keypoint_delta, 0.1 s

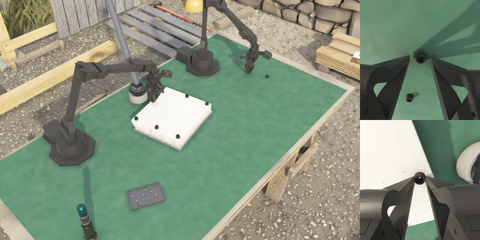R -148 1181 1455, 0 100 0, -60 0 80, 18. L 397 1253 1801, 1 100 0, 24 0 97, 34. Camera 1271, -1 67 74, 100 1 0

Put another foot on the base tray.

R498509500498500504503500497 L500503500497501489503501512
